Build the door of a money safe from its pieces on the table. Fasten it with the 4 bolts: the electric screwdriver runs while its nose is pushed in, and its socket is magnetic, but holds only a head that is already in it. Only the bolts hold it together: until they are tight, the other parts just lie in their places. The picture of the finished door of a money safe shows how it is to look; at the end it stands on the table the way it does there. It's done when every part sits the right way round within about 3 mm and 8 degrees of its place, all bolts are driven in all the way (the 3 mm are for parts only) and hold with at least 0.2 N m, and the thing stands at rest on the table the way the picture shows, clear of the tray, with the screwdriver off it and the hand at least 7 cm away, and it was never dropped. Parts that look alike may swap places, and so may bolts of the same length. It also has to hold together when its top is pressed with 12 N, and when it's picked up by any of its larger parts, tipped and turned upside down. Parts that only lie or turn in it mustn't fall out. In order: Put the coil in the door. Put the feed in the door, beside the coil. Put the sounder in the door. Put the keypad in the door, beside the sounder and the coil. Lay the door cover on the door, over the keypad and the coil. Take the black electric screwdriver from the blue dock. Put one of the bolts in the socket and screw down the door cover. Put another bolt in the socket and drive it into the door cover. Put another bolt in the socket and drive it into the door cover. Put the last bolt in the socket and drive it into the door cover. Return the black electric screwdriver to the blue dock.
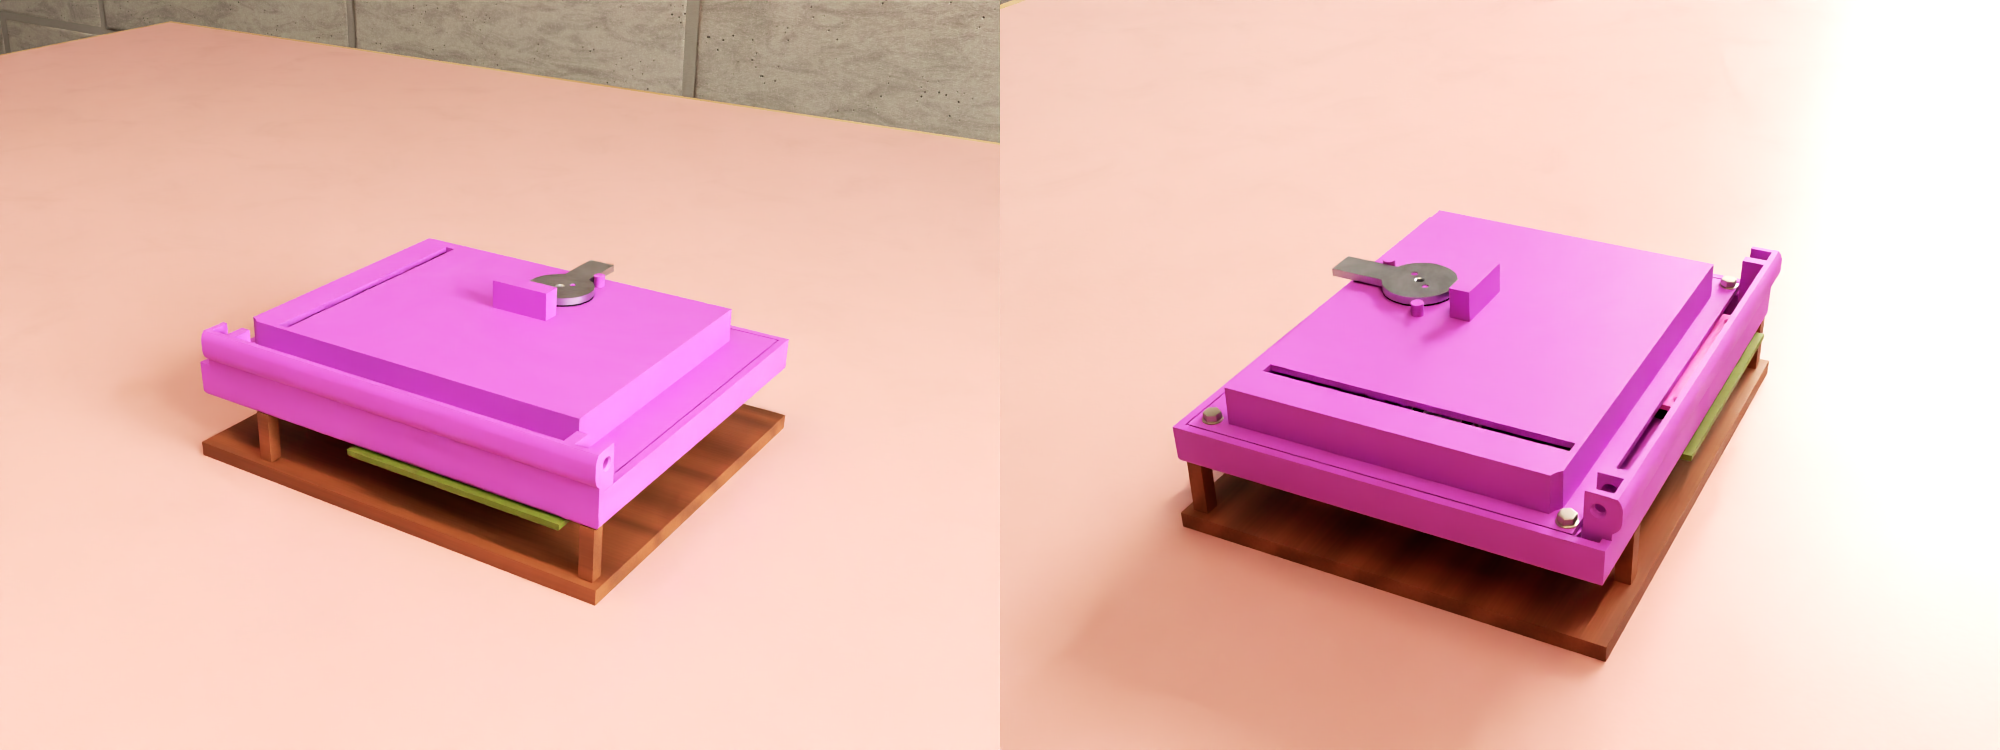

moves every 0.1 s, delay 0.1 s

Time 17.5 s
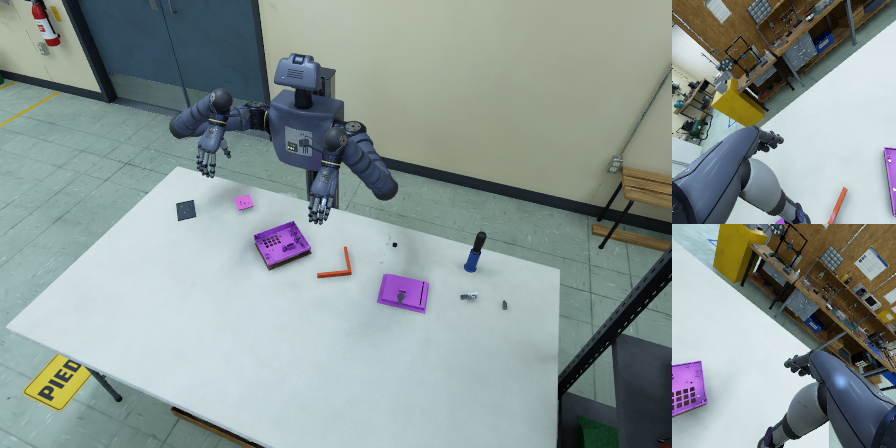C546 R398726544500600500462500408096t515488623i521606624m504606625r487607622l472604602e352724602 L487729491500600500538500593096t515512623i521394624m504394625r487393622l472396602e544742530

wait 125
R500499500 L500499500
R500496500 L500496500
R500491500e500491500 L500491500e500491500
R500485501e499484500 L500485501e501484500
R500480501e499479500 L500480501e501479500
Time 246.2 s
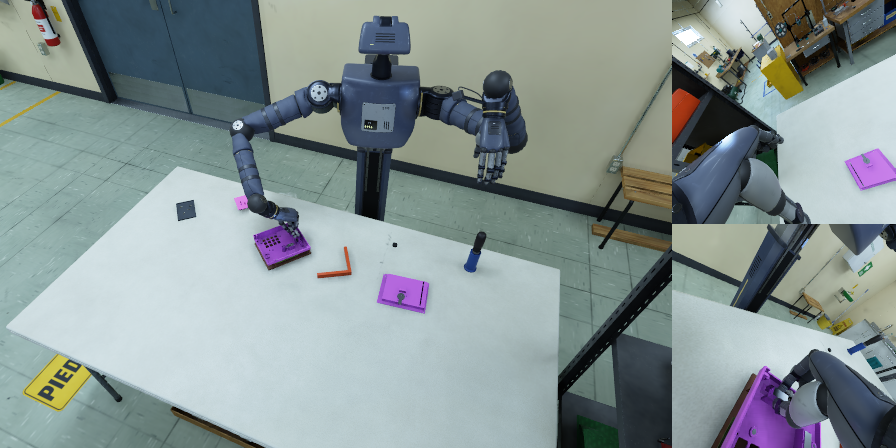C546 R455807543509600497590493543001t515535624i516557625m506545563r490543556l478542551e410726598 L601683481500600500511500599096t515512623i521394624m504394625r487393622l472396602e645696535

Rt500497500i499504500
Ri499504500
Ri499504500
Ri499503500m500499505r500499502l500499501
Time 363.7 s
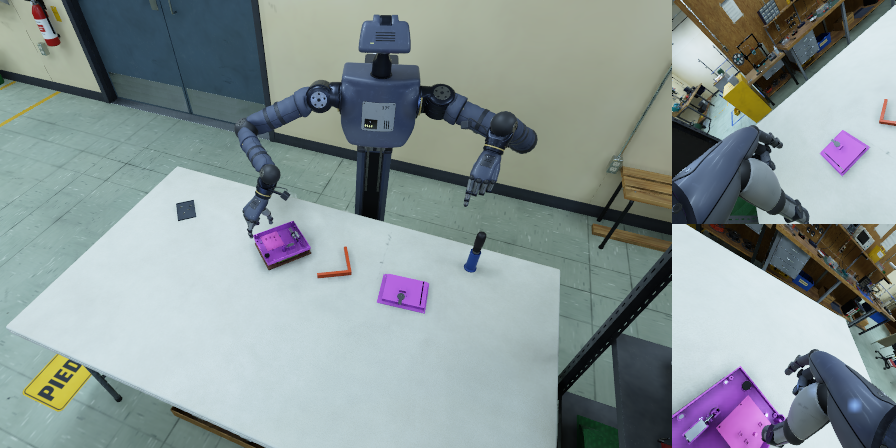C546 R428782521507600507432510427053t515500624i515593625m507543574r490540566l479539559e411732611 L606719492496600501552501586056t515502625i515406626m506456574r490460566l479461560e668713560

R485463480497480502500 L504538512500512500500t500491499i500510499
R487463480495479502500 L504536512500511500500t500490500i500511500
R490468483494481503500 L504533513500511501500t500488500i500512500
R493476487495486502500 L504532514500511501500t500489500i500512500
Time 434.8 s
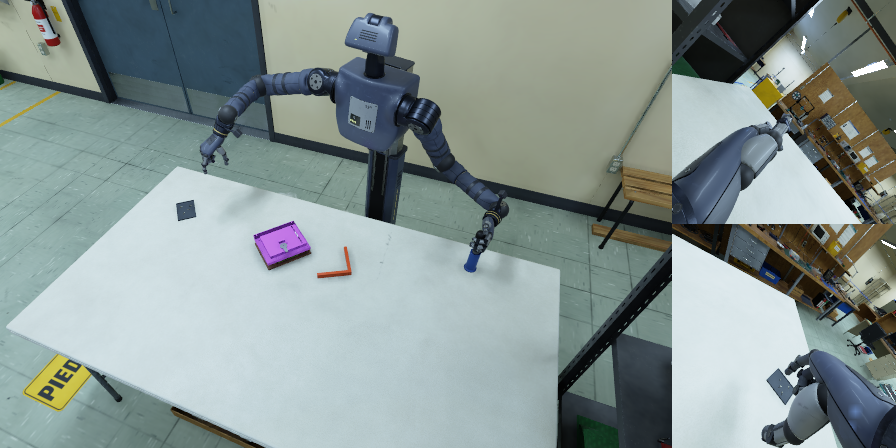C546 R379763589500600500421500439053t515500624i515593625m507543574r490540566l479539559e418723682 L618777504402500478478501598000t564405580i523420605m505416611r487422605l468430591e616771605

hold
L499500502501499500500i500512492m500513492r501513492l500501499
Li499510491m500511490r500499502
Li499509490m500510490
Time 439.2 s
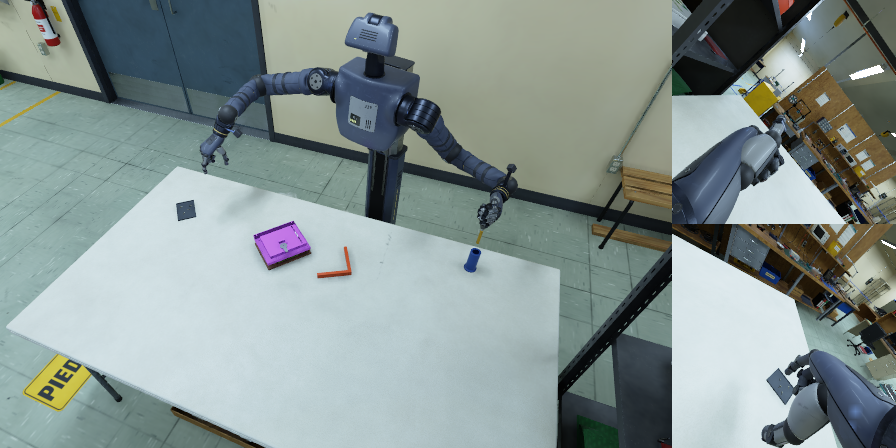C546 R379763589500600500421500439053t515500624i515593625m507543574r490540566l479539559e418723682 L618748505403500477477500597000t554400578i522460576m505462576r489458578l471448580e624763610

Li500500495r500501496l500501498
Li500500494m501499494r500501496
Ll500501498
Lm500499494r500501496
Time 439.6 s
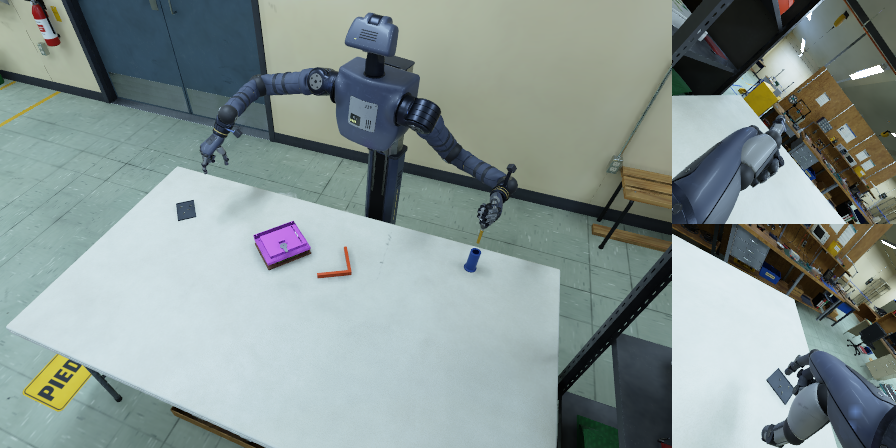C546 R379763589500600500421500439053t515500624i515593625m507543574r490540566l479539559e418723682 L618748505403500477477500597000t554400578i522461575m505463575r489460577l470449580e624763610

Li500500494m500499494
Lr500501496l501501498
Lm500499494r500501496
Li500500494m500499494
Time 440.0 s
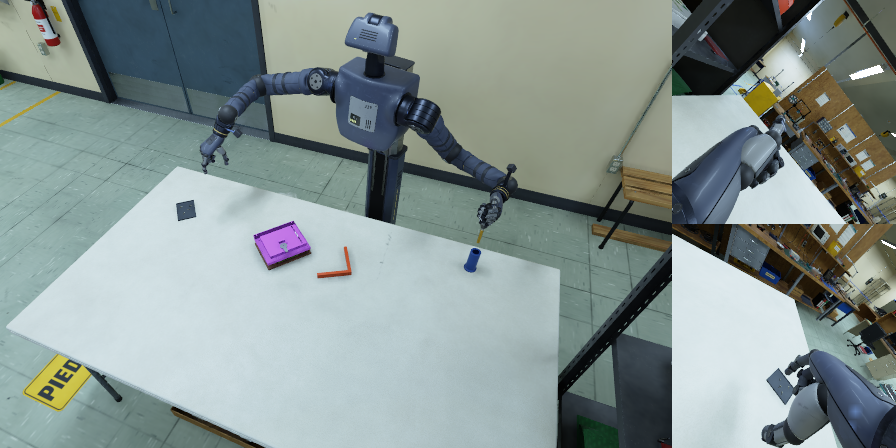C546 R379763589500600500421500439053t515500624i515593625m507543574r490540566l479539559e418723682 L618748505403500477477500597000t554400578i521462574m505464573r488461576l471450579e624763610

Lm500499493r500500496l500501498
Lr500500496
Li501499494r500500496l500501498
Lm501498493r500500496
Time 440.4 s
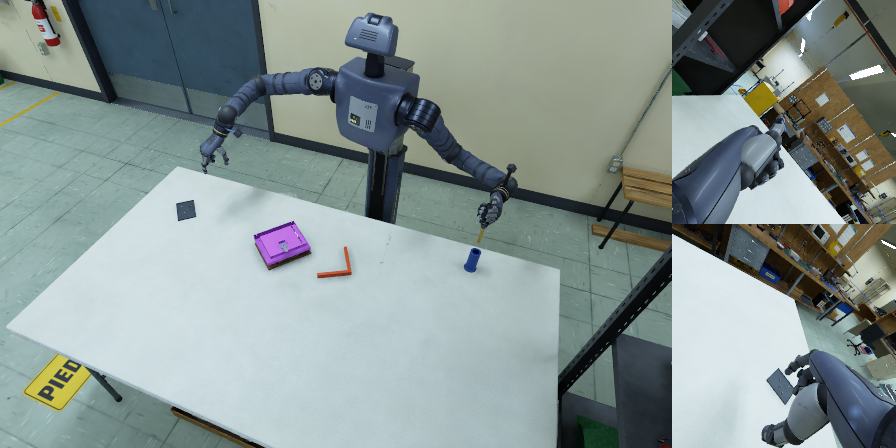C546 R379763589500600500421500439053t515500624i515593625m507543574r490540566l479539559e418723682 L618748505403500477477500597000t554400578i521464573m505465572r488463574l471451578e624763610

Lt503501501i500499494r500500496l500501498
Lt506502501i500499494m501498493r500500496
Lt508503502i500499494r500500496l500501498
Lt507503501m500498493r500500495
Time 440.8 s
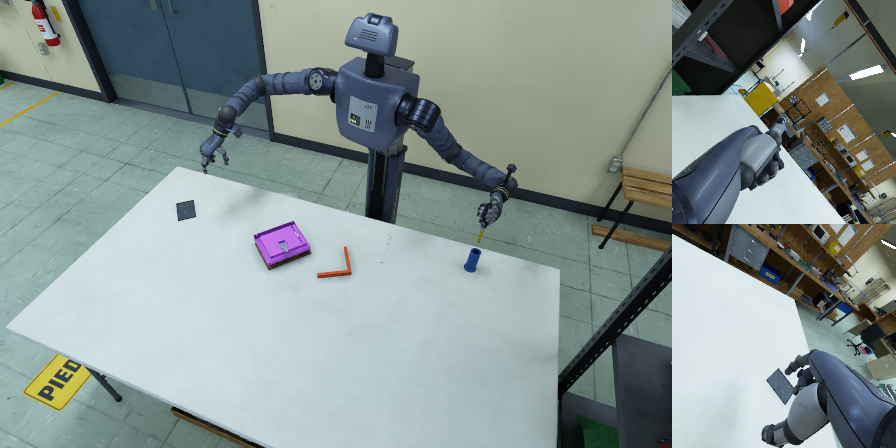C546 R379763589500600500421500439053t515500624i515593625m507543574r490540566l479539559e418723682 L618748505403500477477500597000t558401579i522464572m505466571r488464574l471452577e624763610

Li500499494l500501498
Lm500498493
Li500499494r500500495l500501498
hold
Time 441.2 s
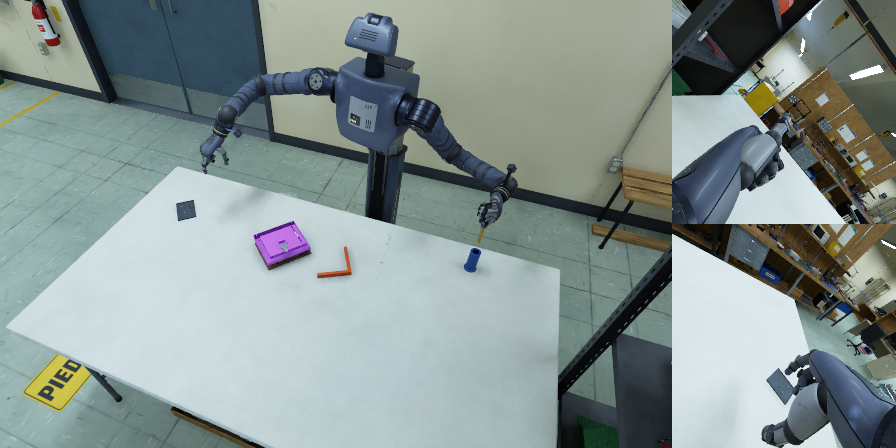C546 R379763589500600500421500439053t515500624i515593625m507543574r490540566l479539559e418723682 L618748505403500477477500597000t564404580i521465571m505467570r488465573l471453577e624763610

Rt500498500i500502500 Li500499494m501498493l500501498
Rt500494500i500506500 Li500499493r500500495
Rt500491499i500510499 Ll500501498
Rt500490499i501509499 Lm500498493
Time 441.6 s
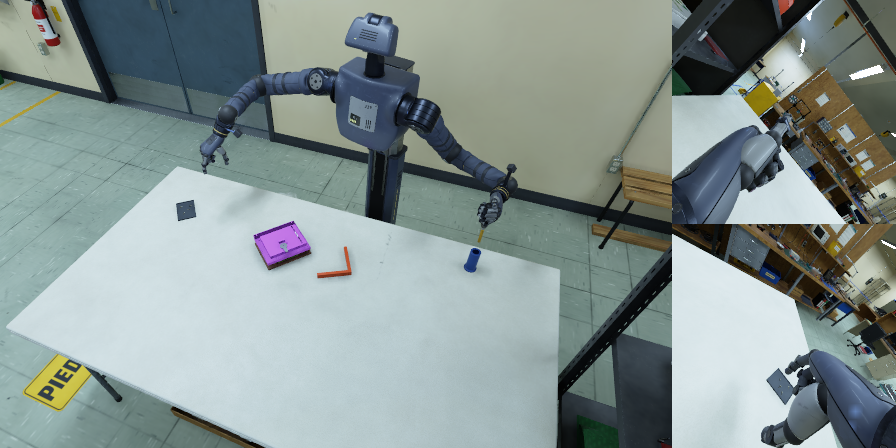C546 R379763589500600500421500439057t515498624i515596625m507543574r490540566l479539559e418723682 L618748505403500477477500597000t564404580i521466570m505468569r488466572l471455576e624763610

Lr500500495l500501498
Li501498493m500497493
hold
Lm501497493r501499495l500501498
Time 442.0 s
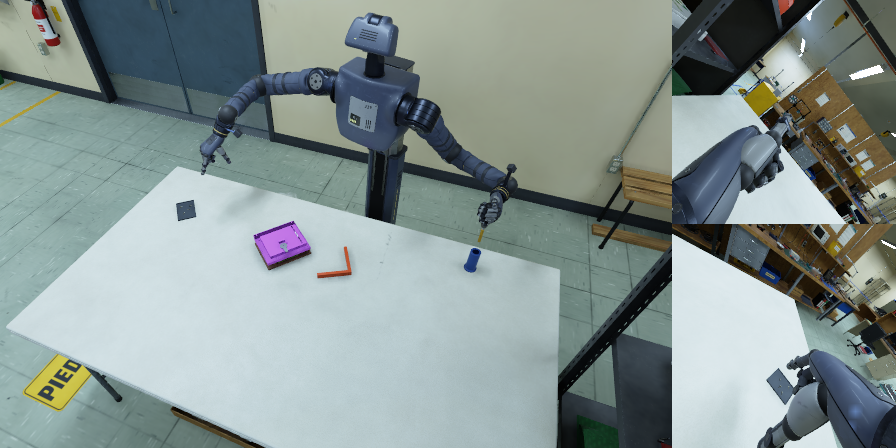C546 R379763589500600500421500439071t515488623i516605624m507543574r490540566l479539559e418723682 L618748505403500477477500597000t564404580i522467569m505469568r488467570l471456575e624763610

Li500498493
hold
Lm500497493r500499495
Ll500501498
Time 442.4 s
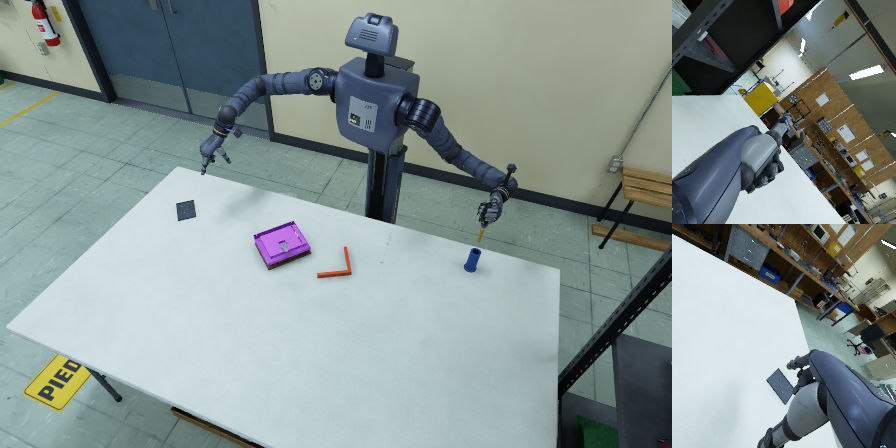C546 R379763589500600500421500439071t515488623i516605624m507543574r490540566l479539559e418723682 L618748505403500477477500597000t564404580i522467569m505469567r489467570l471457575e624763610

Lm500497493
Lr500499495
hold
Lm501497493r500499495
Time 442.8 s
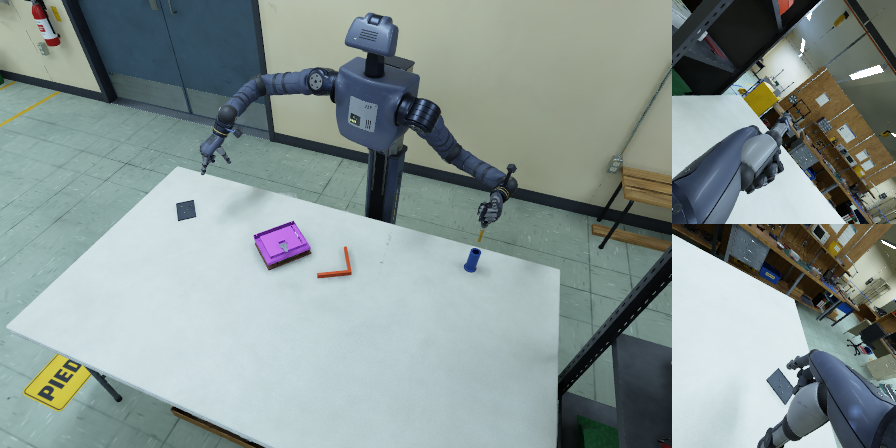C546 R379763589500600500421500439071t515488623i516605624m507543574r490540566l479539559e418723682 L618748505403500477477500597000t564404580i522468568m505470567r488468569l471457574e624763610

hold
hold
Lm500497493r500499495
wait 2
Ll500501498
Lm501497493
hold
Lr500499495
Ll501501498
Lm500497493
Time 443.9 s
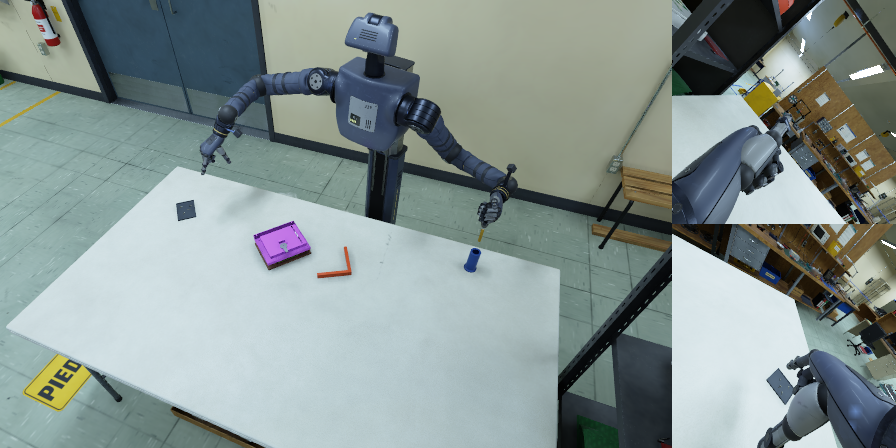C546 R379763589500600500421500439071t515488623i516605624m507543574r490540566l479539559e418723682 L618748505403500477477500597000t565404580i522468568m505470566r488468568l472458574e624763610

hold
Ll500501497
Lr500499495
Lm501497492
hold
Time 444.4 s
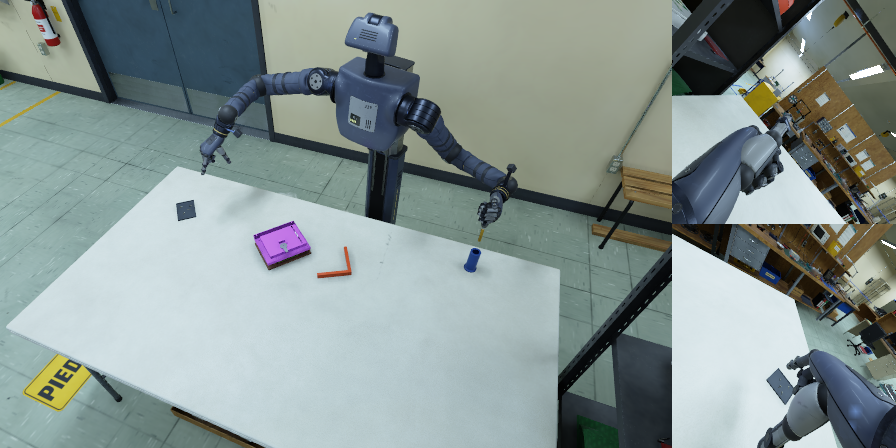C546 R379763589500600500421500439071t515488623i516605624m507543574r490540566l479539559e418723682 L618748505403500477477500597000t565404580i522468567m505470566r488469568l472459574e624763610

Lr500499495
hold
hold
Lr500499495
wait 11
R502503497500495500500 L499493500
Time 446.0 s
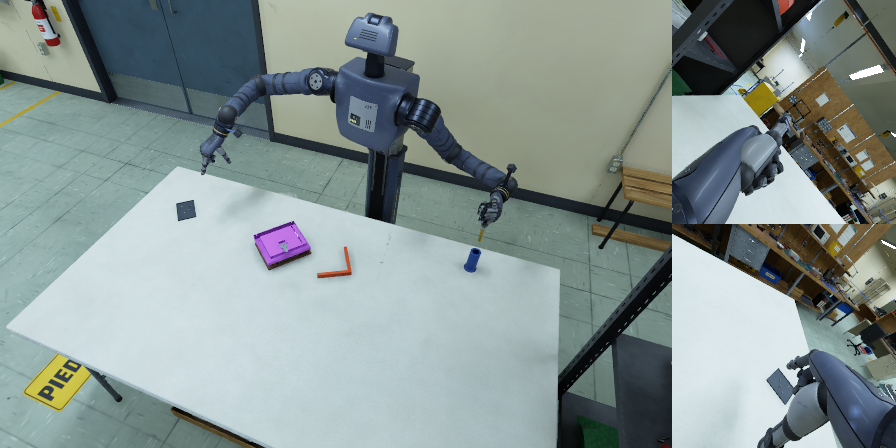C546 R379763589500600500421500439071t515488623i516605624m507543574r490540566l479539559e418723682 L618748505403500477477500597000t565404580i522468567m505471565r488469567l472459573e624763610

R506507492500489500500t500505501i500499500 L498484500501501499500
R509511488499484501500t500514501i499490501 L489484497503502500500
R511513485498480501500t500515499i499488501 L477489493506502502500
R512515485499478500500t500513495i500485495 L470495491508503503500
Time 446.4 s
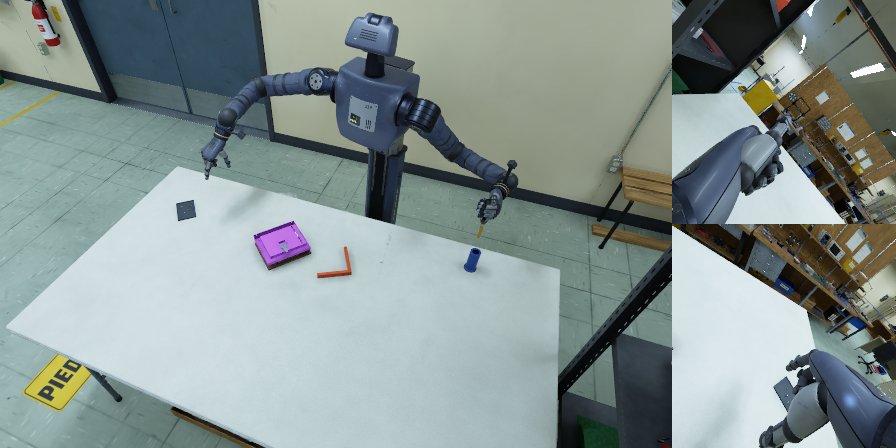C546 R383767584499600499437499422054t515500624i515596625m507543574r490540566l479539559e418725681 L613742504402499479479495598000t565404580i522468567m505471565r488469567l472459573e627761610

R512514486499478500500t500511490i500487489 L467500491509503503500
R510511488499481501500t501511484i501487483 L465502490509503503500e510493498
R508509490499485501500t501510487i501490488 L464502490509504503500
R508509491499487500500t501512492i502490494 L465502491509504503500r500499495
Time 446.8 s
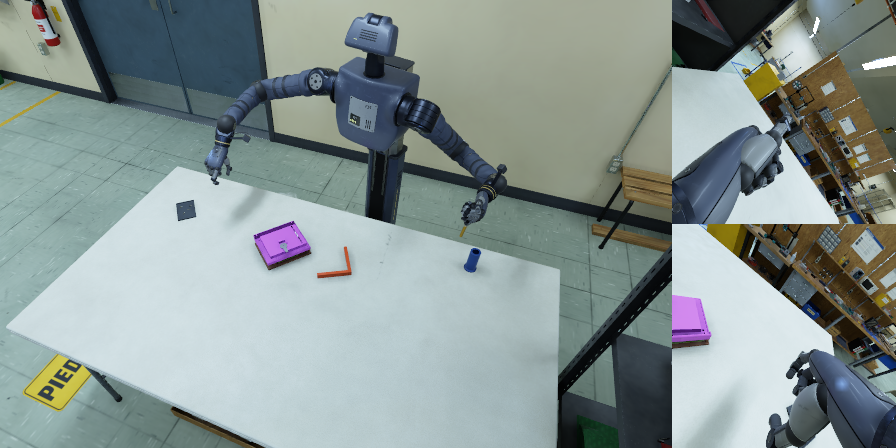C546 R386772579498600498460498409032t516514611i516579611m507543574r490540566l479539559e418728680 L599742500401497484485483597000t565404580i522468567m505471565r488469567l472459573e630759610

R507509491499488499500t500510498i501490499 L468503492508503502500
R507509490499486500500t501511500i501488500 L466503492508503502500
R508510490499484500500i501490500 L462503491509503502500
R510512488499482500500t501505500i501495500 L464504491509503501500e517490482
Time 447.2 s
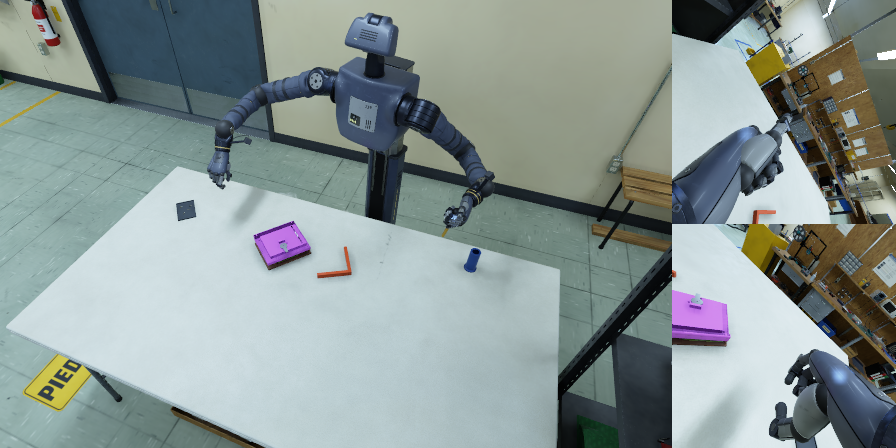C546 R390776575499600497479496402012t517527607i517565608m507543574r490540566l479539559e418731676 L584744497401494489491470595000t565404580i522468567m505471565r488469567l472459573e634757605

R510514487499481500500t500505500i500497500 L469504492507503501500
R511514486498479500500t499496499i500497499 L467504492507503501500
R513515484498477500500t500498498i501494498m500500497r500500497l500500497 L462503491508503501500e518489470
R512515484499477500500t500500498l501500497 L462504492508503501500
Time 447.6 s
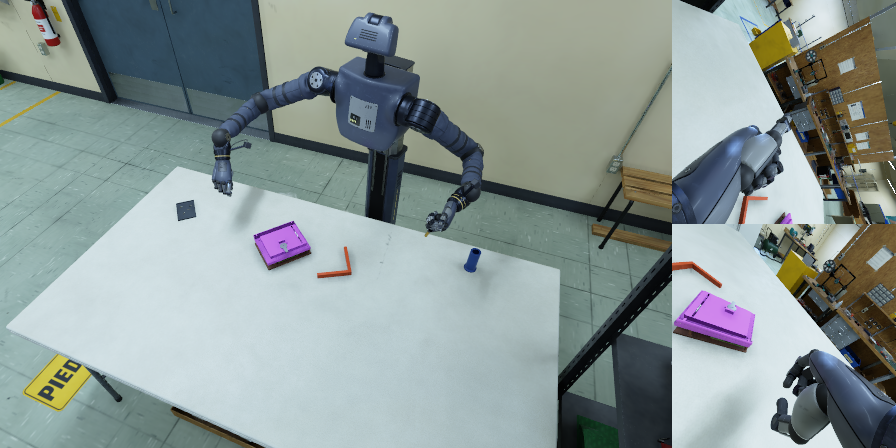C546 R395783567501600494514494401008t517528606i518559607m507543573r490540565l479539559e419739667 L566746493401492494497458591000t565404580i522468567m505471565r488469567l472459573e642753593

R511514485499478499500m500500497r500500497 L467505494507503501500r500499495
R511515485499477499500t500502500i500499500m500500497r500500497l501501498 L467506495507503500500
R513517484499475500500t501502500m500500497l500500498 L462506496507503500500
R512515485499478500500t500502501i499505502m500500502r500500504l500500502 L462506495506503500500
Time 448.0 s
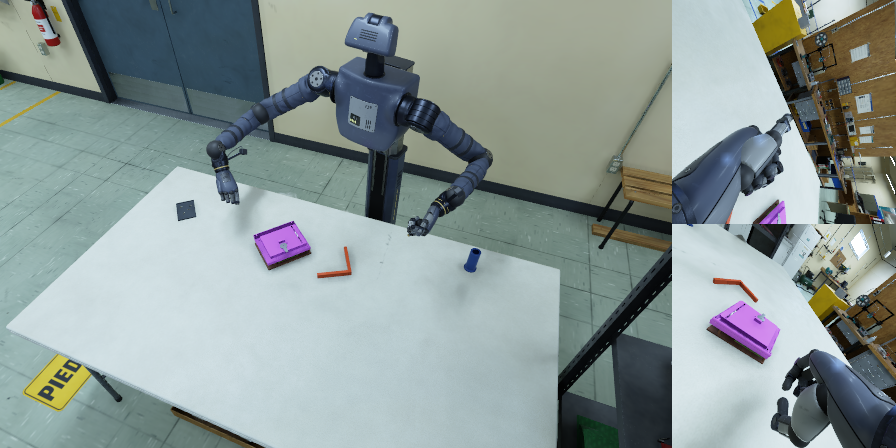C546 R401790561504600494548493413003t517531605i519556606m507543569r490540561l479540555e419744653 L550748491400491498503448586000t565404580i522468567m505471565r488469567l472460573e645751578

R509511488499483500500t500502501 L466505495506503500500
R505505493499490500500 L467505496506503500500
R502501498i500501500m500500502l500500502 L465505497505503500500
Rm499500502 L463505497505503499500
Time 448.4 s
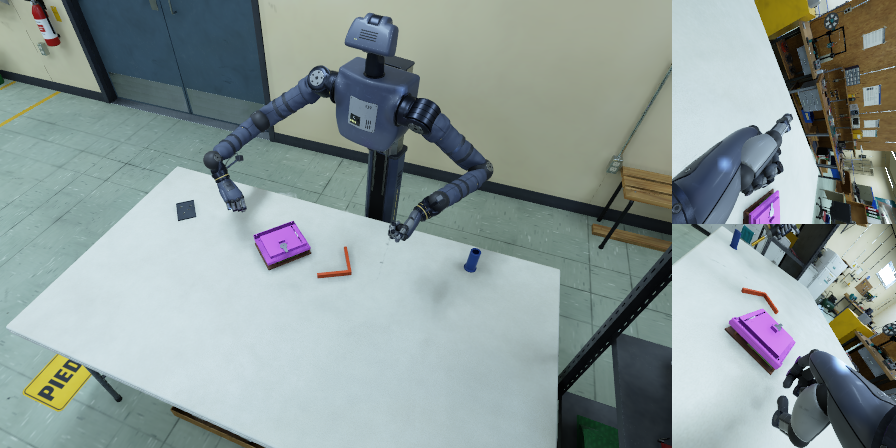C546 R404793557505600493562492422004t518533606i518561608m507543572r490540566l479539558e420746646 L535751489401489502508442581000t565404580i522468567m505471565r488469567l472460573e640756565

L462505497506503499500
L465505497505503499500
L468504498504502499500r500499495
L465504499504503499500
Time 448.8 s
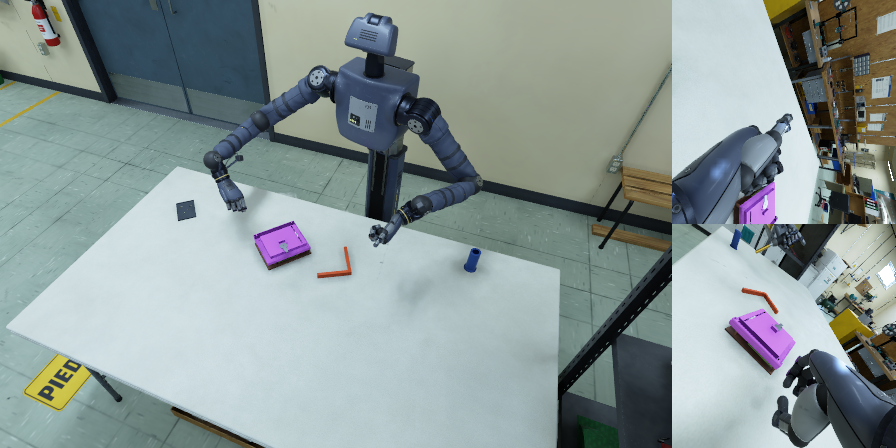C546 R403793557505600493562492422004t517533606i518561608m506543574r490540566l479539559e420746646 L521753488401489505511437577000t565404580i522468567m505471565r488469567l472460573e631762558

L459505499505504499500m500496493
L460504499504503499500
L466503500503502499500
L466503501503503499500
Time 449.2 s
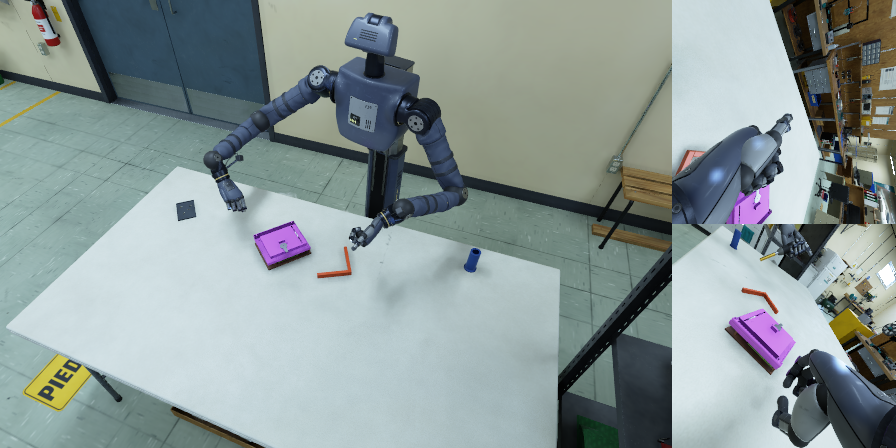C546 R403793557505600493562492422004t517533606i518561608m506543574r490540566l479539559e420746646 L504755488401489509514433573000t565404580i522468567m505471565r488470567l472460573e617769550

L462504501503503499500
L461504501503503499500
L464503501503503499500
L466503502503503499500
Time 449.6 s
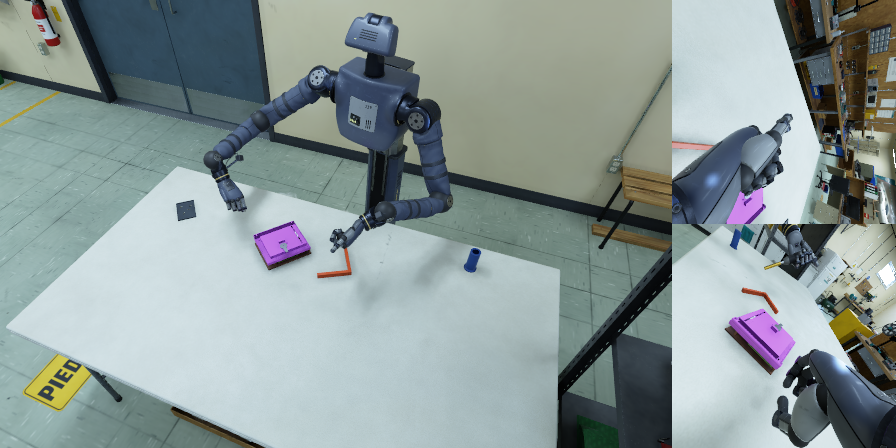C546 R403793557505600493562492422004t517533606i518561608m506543574r490540566l479539559e420746646 L486757489402489514518429568000t565404580i522468567m505471565r488470567l472460573e598773544

L466503502502503499500
L463503502502503498500
L459504502502503498500
L461504502502503499500
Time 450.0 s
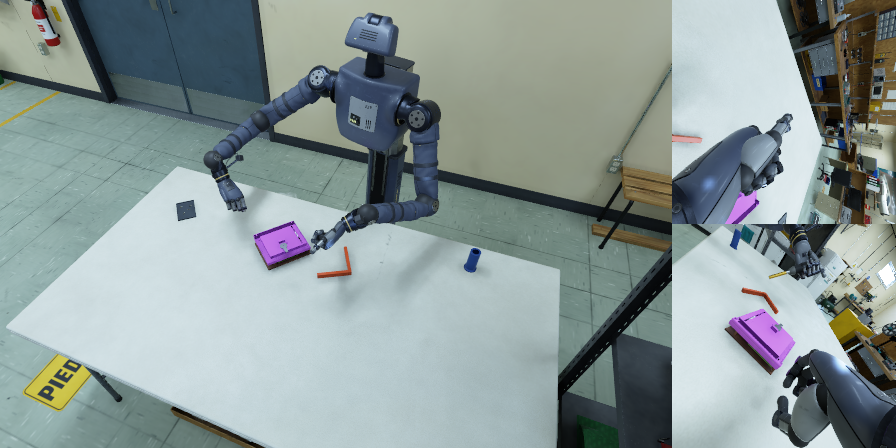C546 R403793557505600493562492422004t517533606i518561608m506543574r490540566l479539559e420746646 L472759490402489518520427566000t565404580i522468567m505471565r488470567l472460573e588774541

L467503503502502499500
L465502503502502498500
L458501503501503498500e465491490
L454502504501504499500e469485483
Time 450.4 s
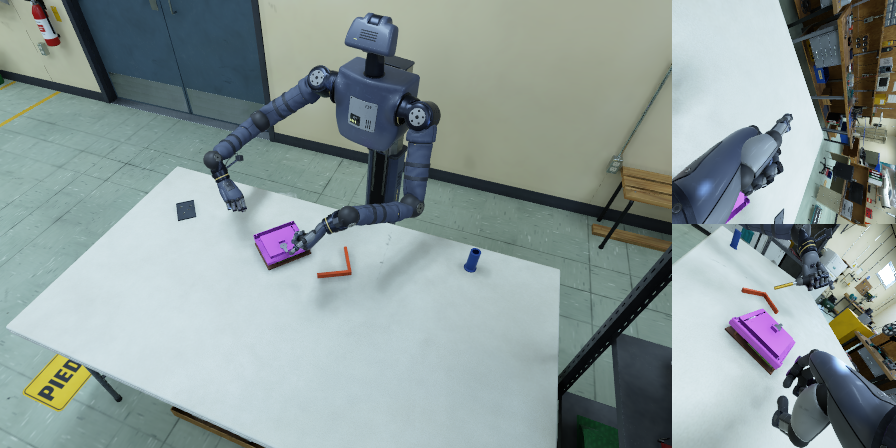C546 R403793557505600493562492422004t517533606i518561608m506543574r490540566l479539559e420746646 L455760491403489522522426563000t565404580i522468567m505471564r488470567l472460573e573773539

L455504505502504499500e475480477
L464504505e482480477
L476502502501501498500e487484482
L489500500
